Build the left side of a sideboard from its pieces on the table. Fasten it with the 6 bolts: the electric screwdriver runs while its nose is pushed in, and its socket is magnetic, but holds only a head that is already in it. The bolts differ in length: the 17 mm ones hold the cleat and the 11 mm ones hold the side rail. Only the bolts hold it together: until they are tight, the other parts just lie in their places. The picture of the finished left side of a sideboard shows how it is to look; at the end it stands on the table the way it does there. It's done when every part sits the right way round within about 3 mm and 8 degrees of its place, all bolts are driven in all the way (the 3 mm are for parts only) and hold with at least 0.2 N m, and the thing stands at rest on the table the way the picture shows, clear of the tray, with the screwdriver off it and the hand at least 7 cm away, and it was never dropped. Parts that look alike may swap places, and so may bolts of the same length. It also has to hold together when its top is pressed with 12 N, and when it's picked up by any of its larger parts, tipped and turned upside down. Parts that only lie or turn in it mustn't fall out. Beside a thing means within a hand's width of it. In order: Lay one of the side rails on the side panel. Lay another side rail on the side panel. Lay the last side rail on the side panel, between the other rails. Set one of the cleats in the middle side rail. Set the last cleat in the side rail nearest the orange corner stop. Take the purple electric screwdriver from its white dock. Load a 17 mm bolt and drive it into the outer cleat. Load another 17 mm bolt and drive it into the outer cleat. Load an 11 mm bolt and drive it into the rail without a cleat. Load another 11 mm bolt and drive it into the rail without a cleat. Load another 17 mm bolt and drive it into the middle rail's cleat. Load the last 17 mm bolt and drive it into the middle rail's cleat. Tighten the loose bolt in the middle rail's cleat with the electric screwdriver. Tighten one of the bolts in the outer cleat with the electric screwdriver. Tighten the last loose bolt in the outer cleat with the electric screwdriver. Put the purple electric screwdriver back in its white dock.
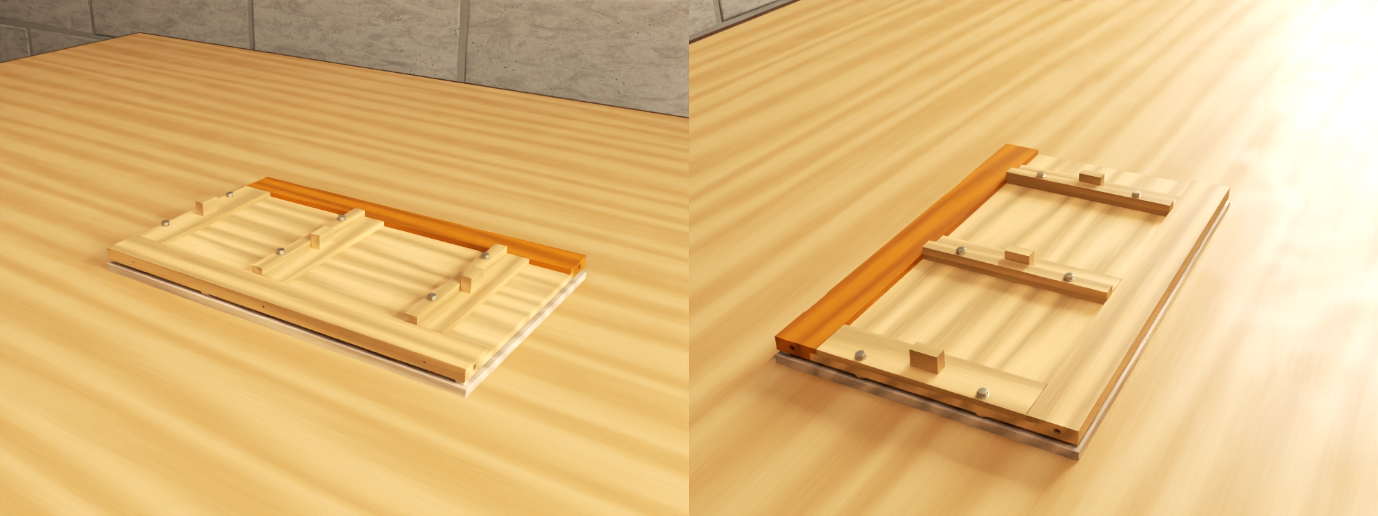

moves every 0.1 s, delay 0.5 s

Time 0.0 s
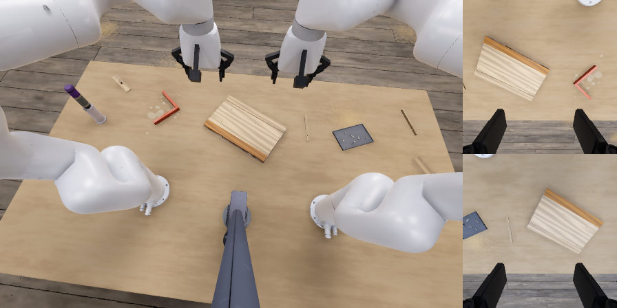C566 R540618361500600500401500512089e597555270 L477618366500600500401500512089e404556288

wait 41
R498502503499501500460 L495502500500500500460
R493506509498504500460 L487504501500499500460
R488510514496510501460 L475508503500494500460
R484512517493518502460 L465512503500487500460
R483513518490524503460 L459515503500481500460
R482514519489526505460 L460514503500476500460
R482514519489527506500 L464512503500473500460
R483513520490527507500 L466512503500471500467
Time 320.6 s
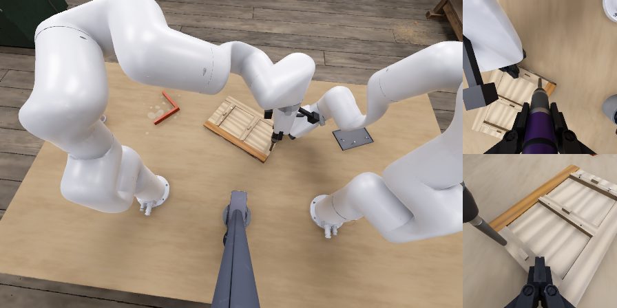C566 R545686355430571490486500599000e598559299 L536652338504600500488500401029e439556301

hold
hold
hold
hold
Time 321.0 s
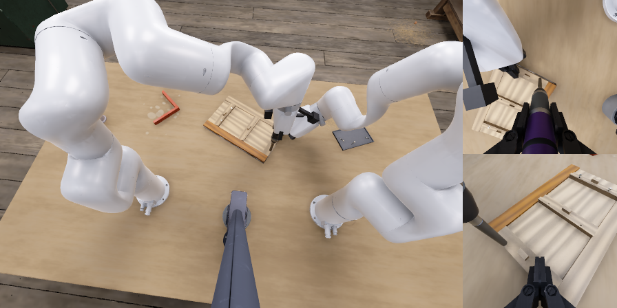C566 R545686355430571490486500599000e598559299 L536652338504600500488500401029e439556301

hold
hold
hold
hold
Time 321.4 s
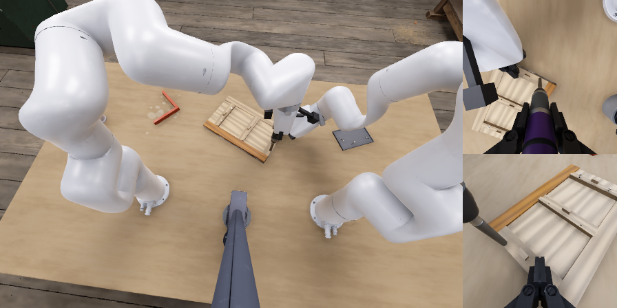C566 R545686355430571490486500599000e598559299 L536652338504600500488500401029e439556301

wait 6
R500502499500500500505
R499500500 L497506500
R502496500 L497507500
R507489501
R517480503500500498500 L498506499
R527473503500501497500
R535475503501502493500
R539483502501503488500e453498473
R540491501501504484500
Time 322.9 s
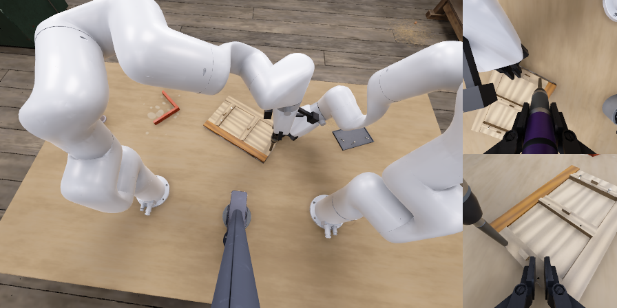C566 R547683355430571490486500599011e596558297 L536653338504600500488500401029e439556301

R541496499501505483500
R541499499501505482500e472505485
R541502499500506482500
R540503499500506482500
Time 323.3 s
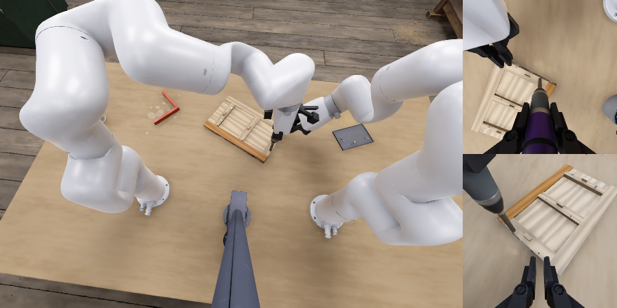C566 R561674356440580494490500599011e576555285 L536653338504600500488500401029e439556301

R541504499500506482500
R541504498500505481500 L498506499
R540504498500505481500e486505500
R540504499499506481500
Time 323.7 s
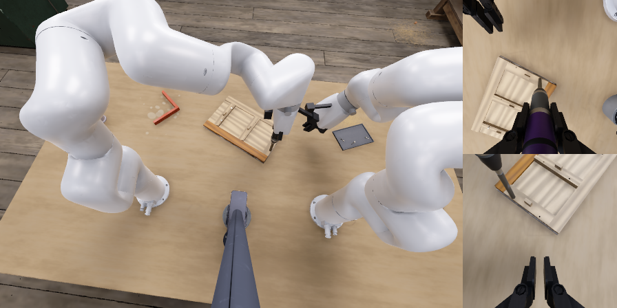C566 R578674356461592499498500600011e564557278 L536653338504600500488500401029e439556301

R540505499499506482500 L497506499500502501500
R540504499498506482500
R541504498498506483500
R544504499499506487500
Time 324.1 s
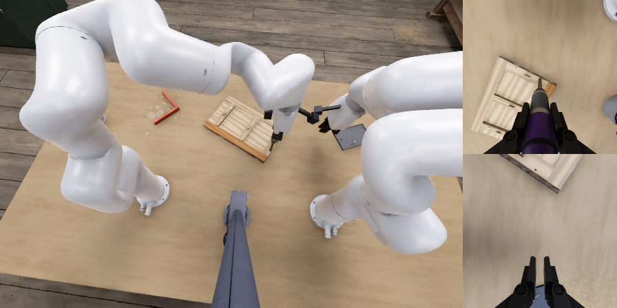C566 R592676355483598501504500600011e557559277 L536653338504600500489500401029e440557301

R550505498499507492500
R554506498500508497500
R552506498500508499500 L498507500
R547506498500507499500
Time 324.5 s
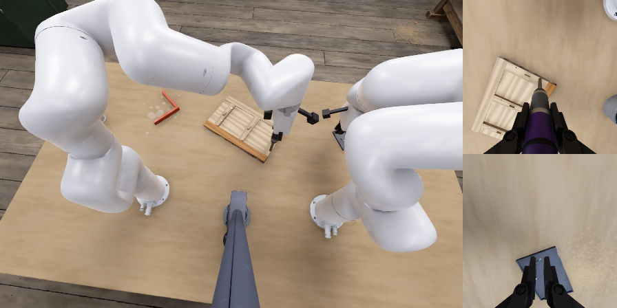C566 R609677354507600499513501599011e553561282 L536653338504600500488501401029e439556301

R542507499501505499500
R532508499501503500500 L497506499
R522508500
R513509502
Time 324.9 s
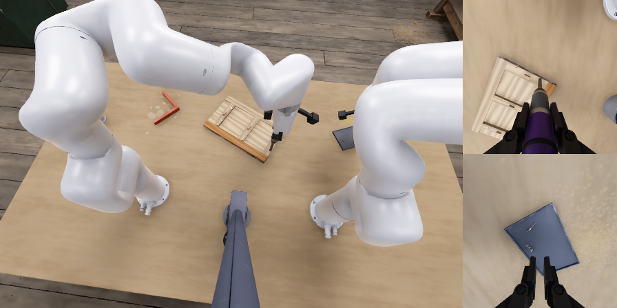C566 R630680353513599496524501597011e564559293 L536653338504600500488501401029e439556301

R506510501
R502507501 L498505500
R500503500 L499503500
L499501500
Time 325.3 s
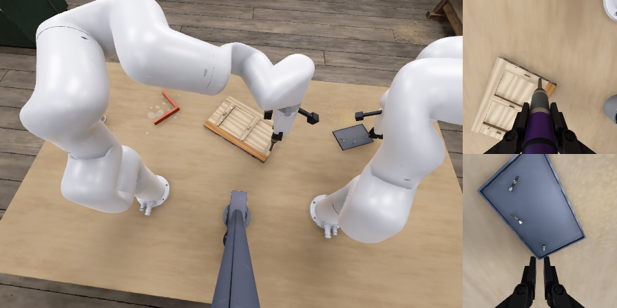C566 R644683352512599496529501596011e577558299 L536653338504600500488501401029e439556301

L499500500
L499500500
hold
hold
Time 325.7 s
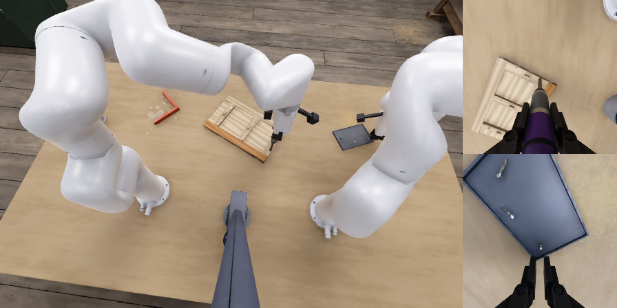C566 R646686353513599496529500596011e578559303 L536653338504600500488500401029e440557301

hold
hold
hold
hold
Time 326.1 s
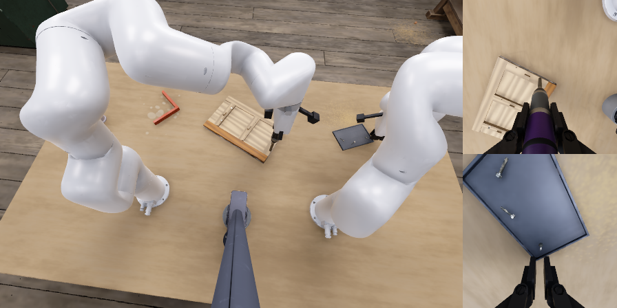C566 R646686353513599496529500596011e578559302 L536652338504600500488500401029e439556301

hold
hold
hold
hold
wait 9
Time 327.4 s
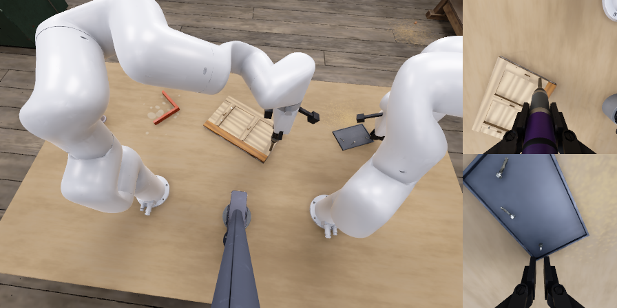C566 R646686353513599496529500596011e578559302 L536652338504600500488500401029e439556301

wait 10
R501503500500499500500 L499502500
R501507501500497500500 L498504499
R501509501500496500500 L498506499
R501509500 L498507499
R501507499
R499505500
R500503500
hold
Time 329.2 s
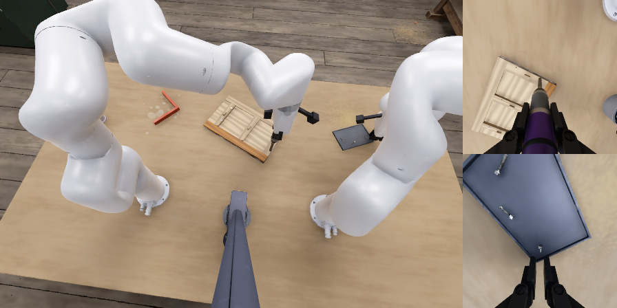C566 R646688353513599496526500597011e579560305 L536653338504600500488501401029e439556301

hold
R500500500500500500496
hold
hold
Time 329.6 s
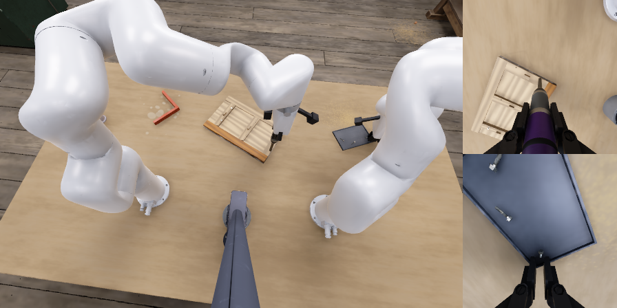C566 R646690353513599496525500597011e579560307 L536653338504600500488501401029e439556301

hold
hold
hold
hold
L499502499
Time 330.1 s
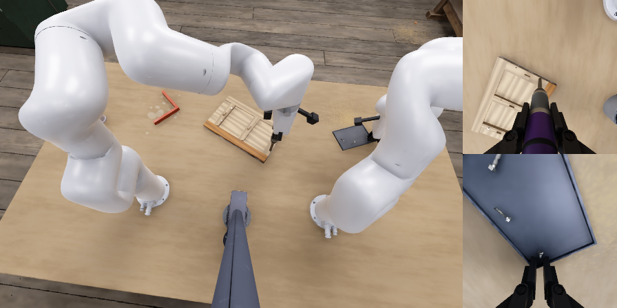C566 R646690353513599497525500597003e580560307 L536653338504600500488501401029e439556301

L500500499
R498500501 L500499500
R496500501 L500500500
R494500502
R494500502
R493500502
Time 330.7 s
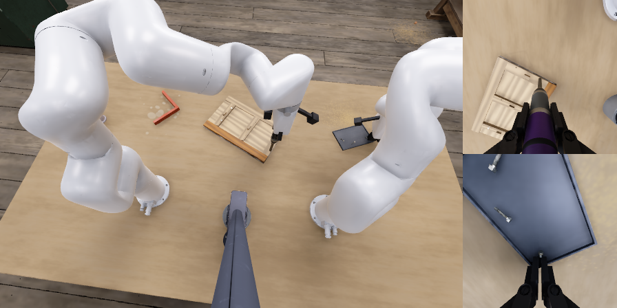C566 R646690353513599497525500597004e580560307 L536653338504600500488501401029e439556301

R494500501
R494500502
R495500502500500500505
R496500501
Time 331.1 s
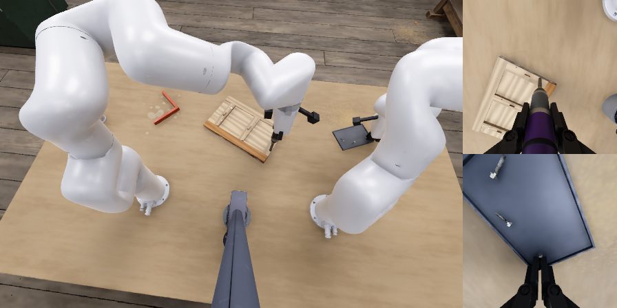C566 R644690354513599497525500597004e579560306 L536652338504600500488500401029e439556301

hold
hold
hold
hold
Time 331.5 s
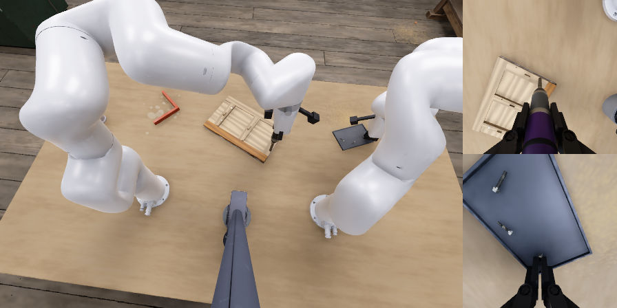C566 R641690354513599497525500597004e578560305 L536652338504600500488500401029e439556301

R500499500500500499500
R502494500499500498500
R503490499499500497500
R503488500499500496500
R502490499498500495500
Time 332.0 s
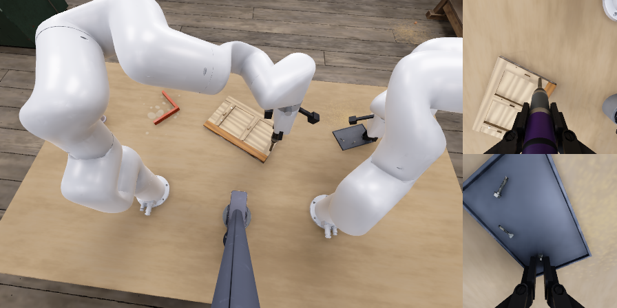C566 R641690354513599497525500597011e578560305 L536652338504600500488500401029e439556301

R501494500
hold
hold
R500500500
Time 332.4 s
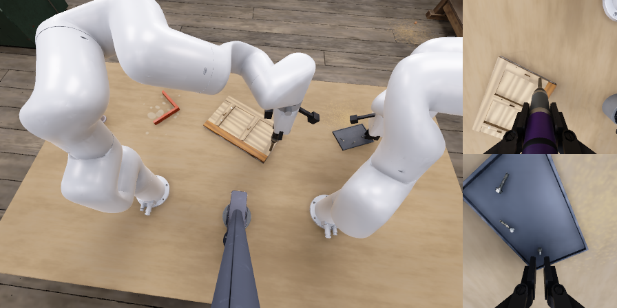C566 R642687354517598496525500597011e576559303 L536652338504600500488500401029e439556301

hold
hold
hold
hold
hold
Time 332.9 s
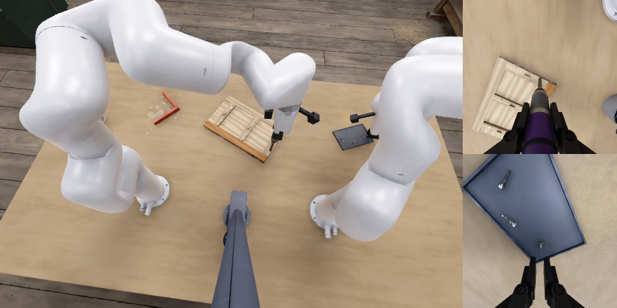C566 R642685354520598494525501597011e574559302 L536652338504600500488500401029e439556301

L499499500500500500500
L497499501499500498500
L493499501499500495500
L490499502499500493500
L487500501499500490500
L484500502498500489500
L483501502498500488500e467498503
L483501501498500489500
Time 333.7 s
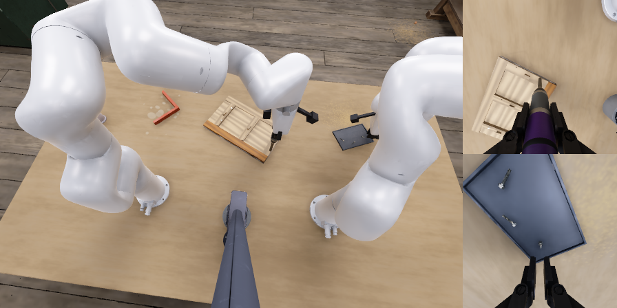C566 R642685354520598494525501597011e574559302 L535652338508600499488500401029e436556301

L485501502498500489500
L486500502499500490500
L489499502499500491500
L491498502500500493500
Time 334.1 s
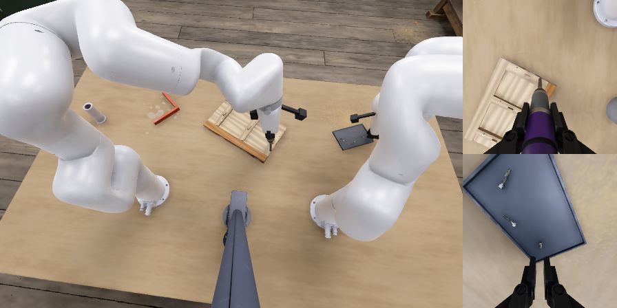C566 R642685354520598494525501597011e574559302 L528653339526596497488500401029e424554301

L492497501499500494500
L494493500499500495500
L498486501
L502480502500500499500
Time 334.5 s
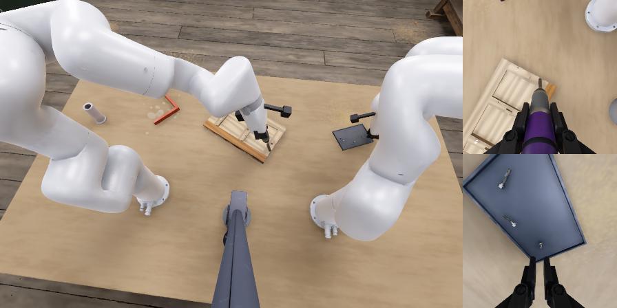C566 R642685354520598494525501597011e574559302 L522653340540592495488500401029e413555303

L507470509500500498500
L511466516500500497500
L517467522499500495500
L521473525499500493500
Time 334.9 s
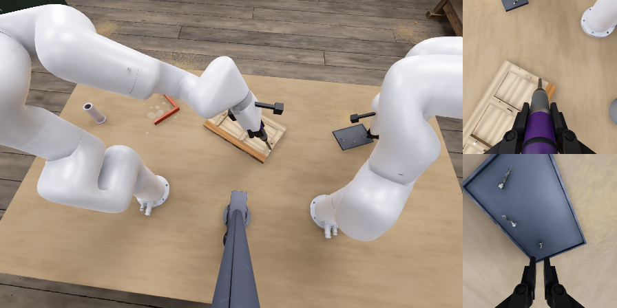C566 R642685354520598494525501597011e574559302 L520650340544589494488500401029e407555303

L524476529499500492500
L523478529499500492500
L524479530499499491500
L524478530499499491500
